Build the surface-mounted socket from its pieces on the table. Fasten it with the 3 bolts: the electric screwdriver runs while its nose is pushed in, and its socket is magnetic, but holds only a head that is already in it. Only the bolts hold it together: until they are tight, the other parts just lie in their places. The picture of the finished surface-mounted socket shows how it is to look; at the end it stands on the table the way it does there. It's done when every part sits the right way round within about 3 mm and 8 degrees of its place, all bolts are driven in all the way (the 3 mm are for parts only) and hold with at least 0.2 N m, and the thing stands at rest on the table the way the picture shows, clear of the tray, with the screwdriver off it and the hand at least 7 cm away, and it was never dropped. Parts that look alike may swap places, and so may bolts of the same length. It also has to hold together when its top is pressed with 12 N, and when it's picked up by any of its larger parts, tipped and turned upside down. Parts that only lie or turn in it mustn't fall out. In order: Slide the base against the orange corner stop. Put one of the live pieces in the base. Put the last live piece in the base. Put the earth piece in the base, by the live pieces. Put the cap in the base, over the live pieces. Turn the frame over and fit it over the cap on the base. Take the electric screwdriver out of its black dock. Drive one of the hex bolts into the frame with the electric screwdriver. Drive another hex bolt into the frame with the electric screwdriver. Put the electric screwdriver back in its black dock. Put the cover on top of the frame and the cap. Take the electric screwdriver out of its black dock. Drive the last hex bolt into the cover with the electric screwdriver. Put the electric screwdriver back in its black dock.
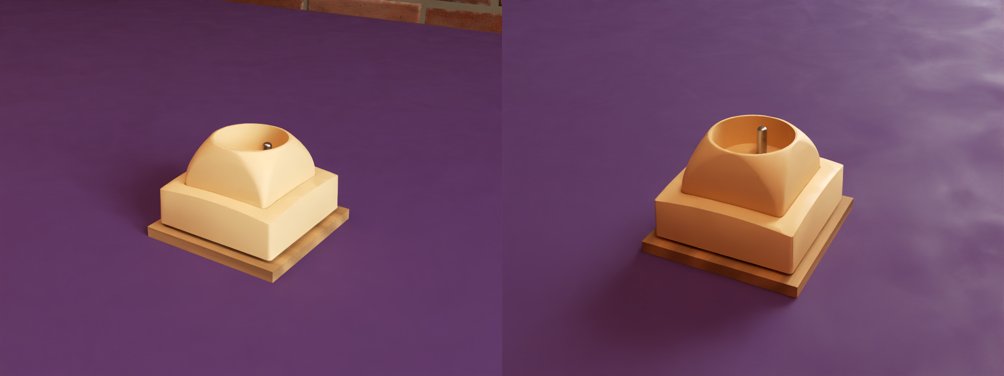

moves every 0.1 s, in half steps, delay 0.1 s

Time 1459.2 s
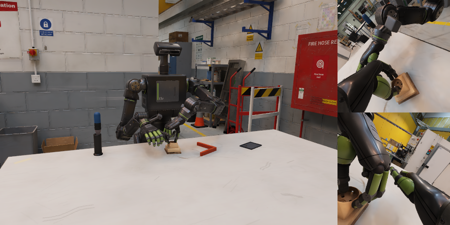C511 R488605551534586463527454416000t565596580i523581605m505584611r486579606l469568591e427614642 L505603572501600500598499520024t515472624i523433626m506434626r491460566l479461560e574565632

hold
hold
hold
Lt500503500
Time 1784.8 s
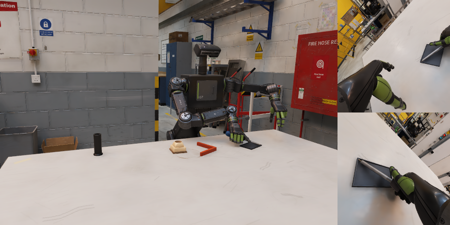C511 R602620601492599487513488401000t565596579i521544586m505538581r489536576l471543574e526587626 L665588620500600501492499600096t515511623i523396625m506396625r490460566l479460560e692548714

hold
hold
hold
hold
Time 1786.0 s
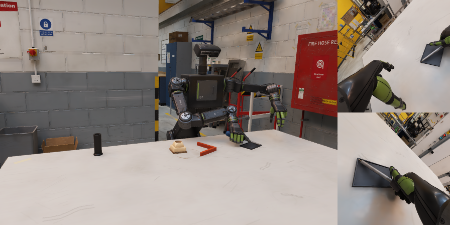C511 R602620601492599487513488401000t565596579i521544586m505538581r489536576l471543574e526587626 L665588620500600501492499600096t515511623i523396625m506396625r490460566l479460560e692548714

hold
hold
hold
hold
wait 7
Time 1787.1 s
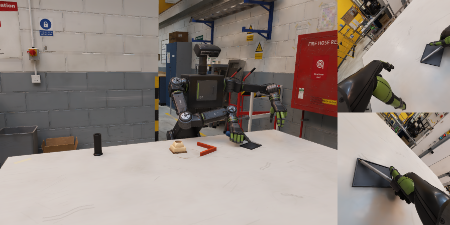C511 R602620601492599487513488401000t565596579i521544586m505538581r489536576l471543574e526587626 L665588620500600501492499600096t515511623i523396625m506396625r490460566l479460560e692548714

hold
hold
hold
hold
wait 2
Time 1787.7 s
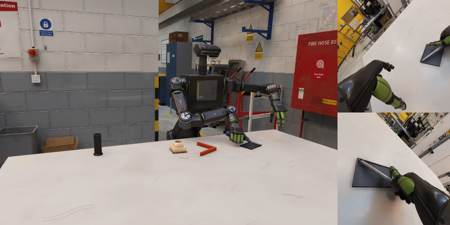C511 R602619601492599487513488401000t565596579i521544586m505538581r489536576l471543574e526587626 L665588620500600501492499600096t515511623i523396625m506396625r490460566l479460560e692548714

hold
hold
hold
hold
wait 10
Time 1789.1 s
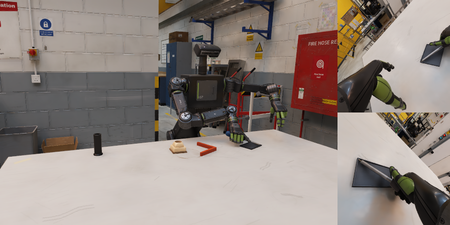C511 R602620601492599487513488401000t565596579i521544586m505538581r489536576l471543574e526587626 L665588620500600501492499600096t515511623i523396625m506396625r490460566l479460560e692548714

hold
hold
hold
hold
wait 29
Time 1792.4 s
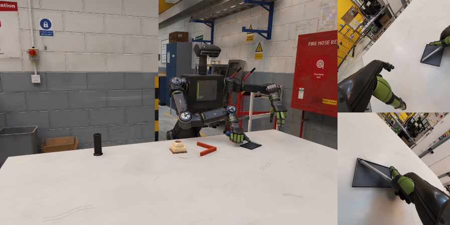C511 R602620601492599487513488401000t565596579i521544586m505538581r489536576l471543574e526587626 L665588620500600501492499600096t515511623i523396625m506396625r490460566l479460560e692548714

hold
hold
hold
hold
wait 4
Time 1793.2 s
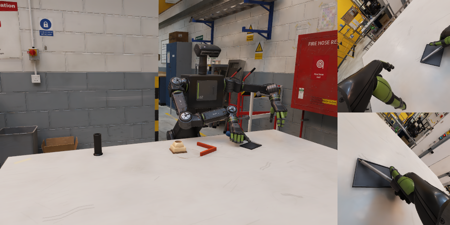C511 R602619601492599487513488401000t565596579i521544586m505538581r489536576l471543574e527587626 L665588620500600501492499600096t515511623i523396625m506396625r490460566l479460560e692548714

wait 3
R498500501
R500500500
R503500501
R503500501
R504502500
R507502502m500500493
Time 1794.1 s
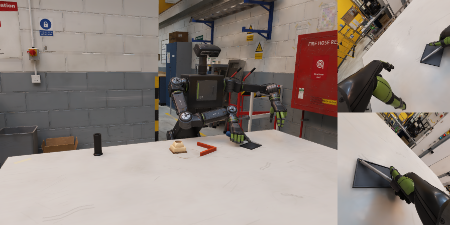C511 R603620601493599487512488401000t565596579i521543586m505538581r489536576l471543574e527587626 L665588620500600501492499600096t515511623i523396625m506396625r490460566l479460560e692548714

R505502502
R505504502
hold
R505504502
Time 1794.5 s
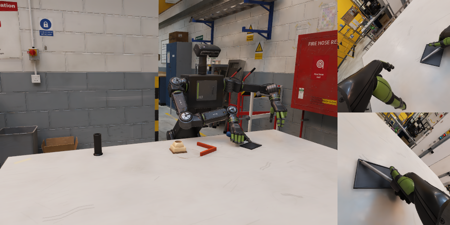C511 R603620601493599487512488401000t565596579i521543586m505538581r489536576l471543574e527587627 L665588620500600501492499600096t515511623i523396625m506396625r490460566l479460560e692548714

hold
R505502502
Ri500498494
hold
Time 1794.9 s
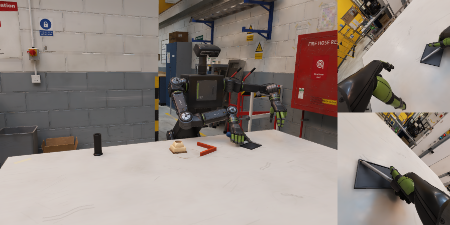C511 R603620601494599487512488402000t565596579i521543586m505538581r489536576l471543574e527587627 L665588620500600501492499600096t515511623i523396625m506396625r490460566l479460560e692548714

hold
hold
hold
Ri500498494
